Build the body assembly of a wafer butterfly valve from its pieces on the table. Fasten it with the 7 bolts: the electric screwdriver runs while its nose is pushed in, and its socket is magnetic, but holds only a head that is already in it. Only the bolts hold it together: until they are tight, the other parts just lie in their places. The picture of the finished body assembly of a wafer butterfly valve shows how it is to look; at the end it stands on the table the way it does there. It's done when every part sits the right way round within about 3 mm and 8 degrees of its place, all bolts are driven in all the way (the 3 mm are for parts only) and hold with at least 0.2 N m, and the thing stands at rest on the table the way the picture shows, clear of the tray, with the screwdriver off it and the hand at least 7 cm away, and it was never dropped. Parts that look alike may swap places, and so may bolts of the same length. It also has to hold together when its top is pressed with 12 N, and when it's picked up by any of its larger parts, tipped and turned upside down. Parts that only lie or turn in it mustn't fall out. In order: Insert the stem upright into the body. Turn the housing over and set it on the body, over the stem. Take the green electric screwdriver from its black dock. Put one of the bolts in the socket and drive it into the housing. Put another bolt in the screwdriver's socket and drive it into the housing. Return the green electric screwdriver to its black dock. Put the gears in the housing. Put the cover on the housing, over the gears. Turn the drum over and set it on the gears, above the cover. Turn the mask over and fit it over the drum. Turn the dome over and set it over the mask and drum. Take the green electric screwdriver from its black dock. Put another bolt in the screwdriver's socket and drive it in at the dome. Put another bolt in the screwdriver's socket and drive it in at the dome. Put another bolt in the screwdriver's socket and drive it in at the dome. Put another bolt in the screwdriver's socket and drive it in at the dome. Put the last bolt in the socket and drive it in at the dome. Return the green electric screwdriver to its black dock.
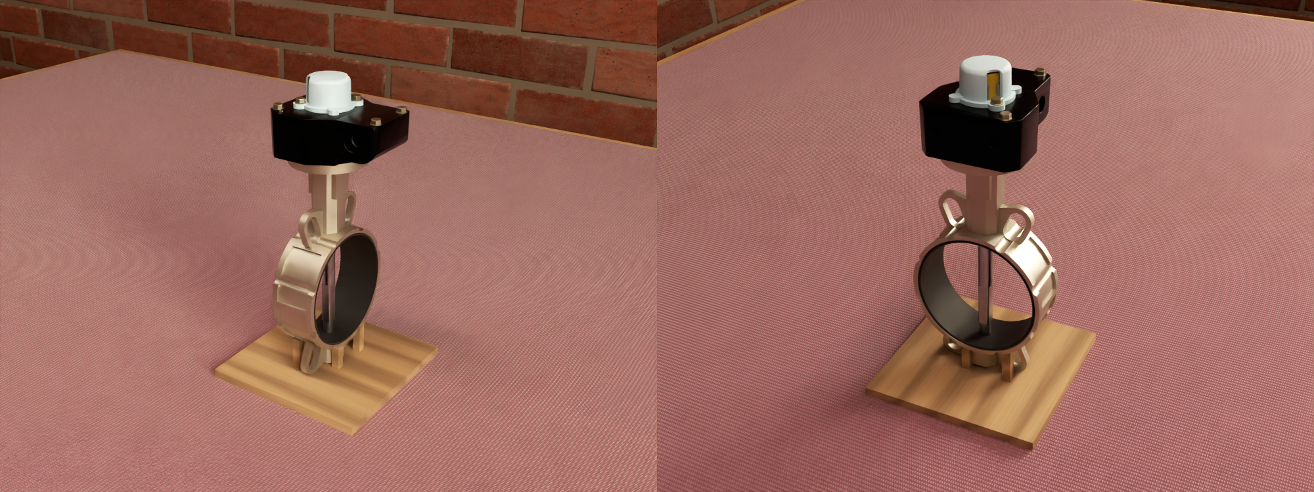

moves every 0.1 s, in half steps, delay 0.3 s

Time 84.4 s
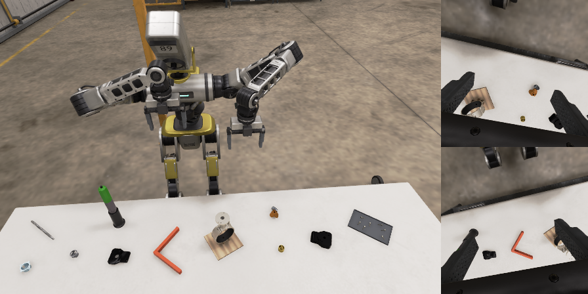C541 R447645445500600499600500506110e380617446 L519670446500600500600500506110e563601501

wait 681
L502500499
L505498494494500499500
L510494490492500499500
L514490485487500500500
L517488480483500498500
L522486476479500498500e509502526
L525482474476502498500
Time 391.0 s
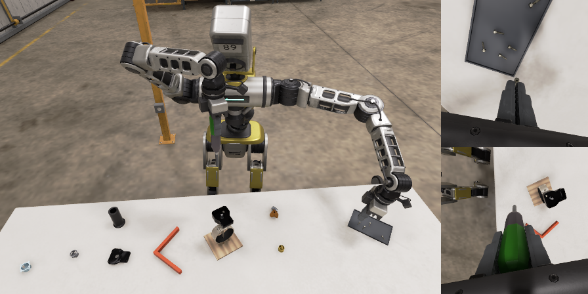C541 R492628420500600499531499405030e429581455 L622718397473596506447490416002e634637461

L410468517481552531500
L410470517479550533500
L412472516478548531500
L412472516475548531500
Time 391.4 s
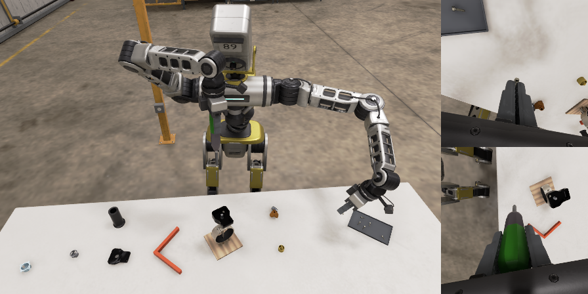C541 R492629421500600499532499405030e428581455 L602712401456589510422468446002e635637462

L410472517472546533500
R501498502 L410470517471544534500e497500492
Re502504503 L410470517468544534500
L411468514466542535500e495504486
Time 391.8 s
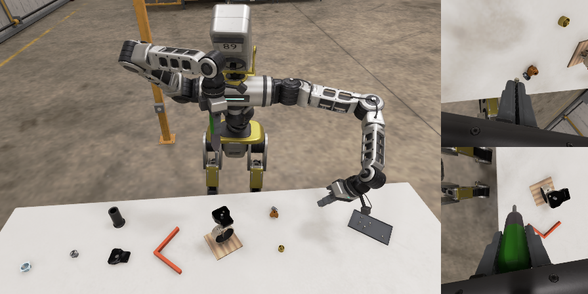C541 R492629421500600499532499405030e429581455 L583706404441579514420443485002e634638462

L412470516466538535500
L414468514463536535500
L413470517461534534500
L414470514459532535500
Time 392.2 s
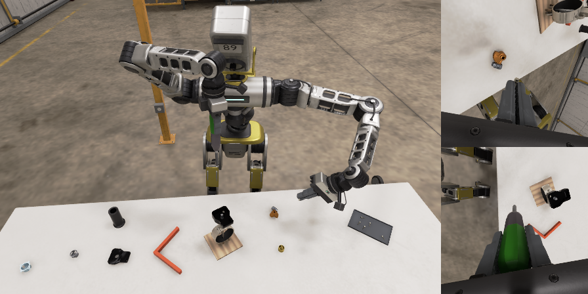C541 R492629421500600499532499405030e429581455 L563699408427566518439425525002e633639459

L414468514457530537500
L415468516456528538500
L415468516456526538500e483520473
L414468514456524538500
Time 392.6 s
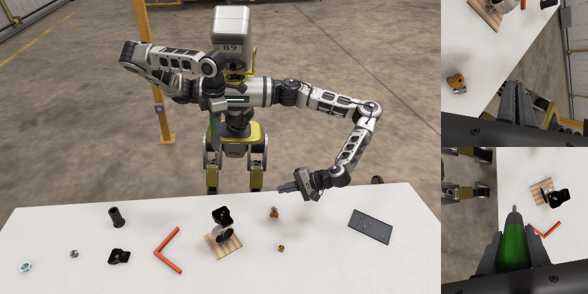C541 R492629421500600499532499405030e429581455 L546693411418553520465425556002e631642456

L414466514453520537500
L412466516453516537500
L415468516453514537500
L419470515453512535500
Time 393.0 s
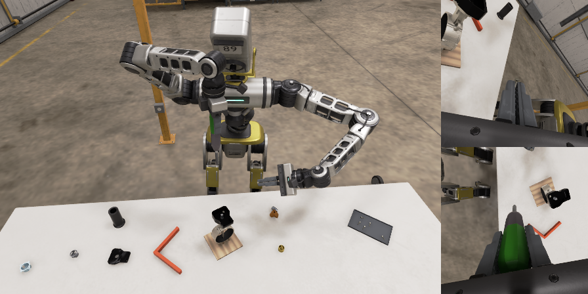C541 R492629421500600499532499405030e429582455 L527686414409536523499444583002e627647450

L426474515458508531500
L435480513468506524500
L447488512479504518500
L457494509488500511500e474514485
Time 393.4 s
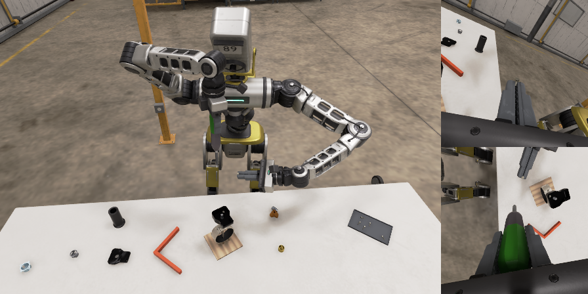C541 R492629421500600499532499405030e429582455 L506678418404516524521483596002e618658442

L468496507
L476498505
L485500504
L494500502
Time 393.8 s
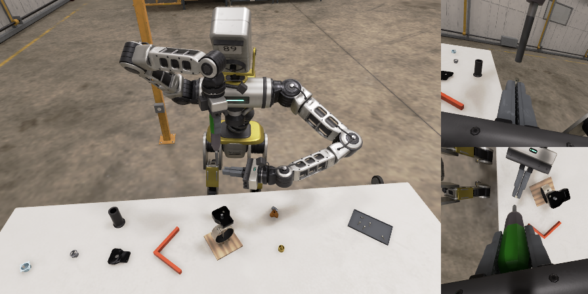C541 R492629421500600499532499405030e429582455 L496676420403508524524499597002e613662439

hold
hold
hold
hold
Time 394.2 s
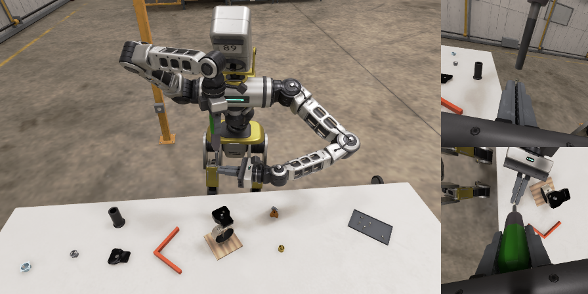C541 R492629421500600499532499405030e429582455 L492675421403508523523500597002e611662438

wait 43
R503502500
R506508501
R506510501
R504510502
R502508503
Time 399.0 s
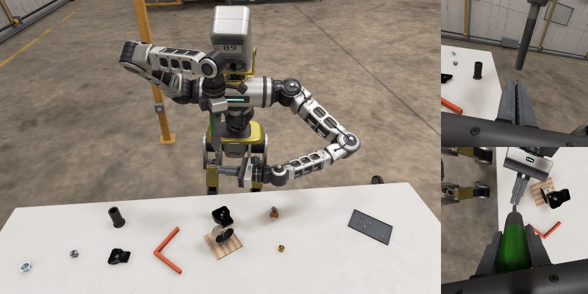C541 R492630421500600499532499405030e429582455 L492675421403508523523500597002e611662438

R501508502
R500506500
R500506500
R500508500
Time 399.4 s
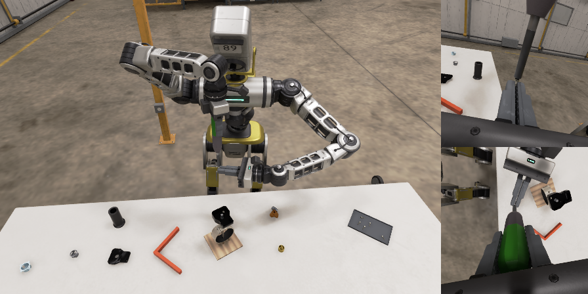C541 R493632421500600499532499405030e429582454 L492675421403508523523500597002e611662438

R500510500
R500510500
R500510500
hold
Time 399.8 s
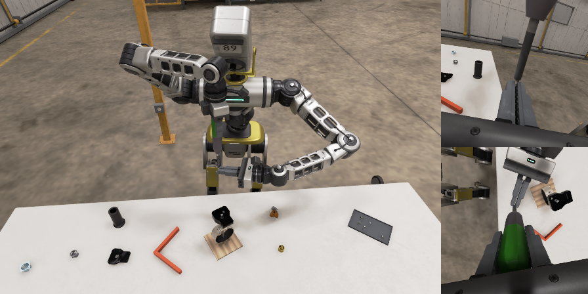C541 R493634421500600499532499405030e429583454 L492676421403509523523499597002e611662438

R500508500
R498506501
R500502500
R500498500
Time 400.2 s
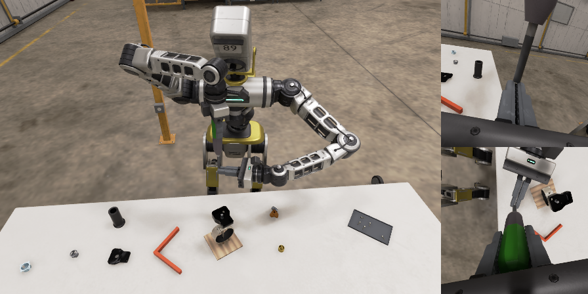C541 R493635421500600499532499405030e429583454 L492676421403509523523499597002e611662437

R500498500 L500496500
R500496500
R500496500
hold
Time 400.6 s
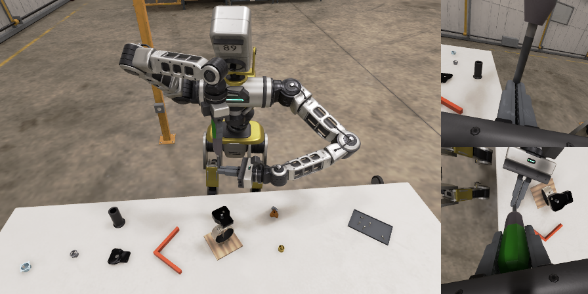C541 R493634421500600499532499405030e429583454 L492676421403509523523500597002e611662437

hold
R500498500
hold
hold
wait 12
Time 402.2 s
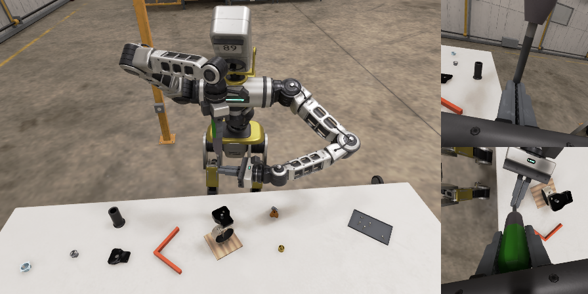C541 R493634421500600499532499405030e429583454 L492675421403508523523500597002e611662438

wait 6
L500500500500502500515
L500500500500502500507
L500500500
hold
L500500500499498498508
R501494502
R501490502 L500500500500500500500
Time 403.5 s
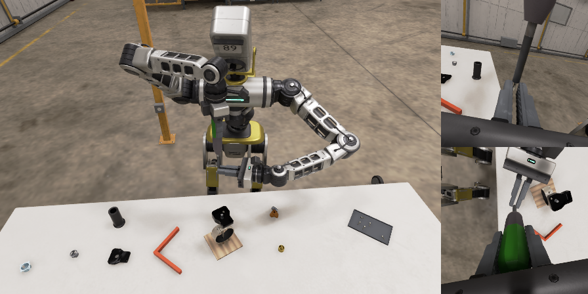C541 R493634421500600499532499405030e429583454 L492675421403508524524500597008e611662437

R500484500
R500482500
R500480500
R498482501
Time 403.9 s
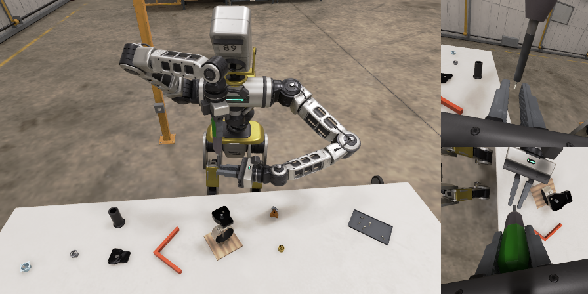C541 R493633421500600499532499405030e429582454 L492676421403509524524500597016e611662437

hold
R500496500
hold
hold
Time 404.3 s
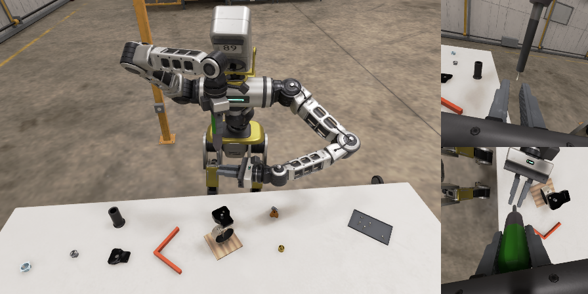C541 R493629421500600499532499405030e430582454 L492676421403509524524500597016e611662437

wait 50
R499500496 L504500499
R501506477500506500500e508500494 L518498497
R501514454500512500500 L533498491497498500500
R504518438500514500500 L550500480493496498500
R502522426500516500500 L563500474491492494500
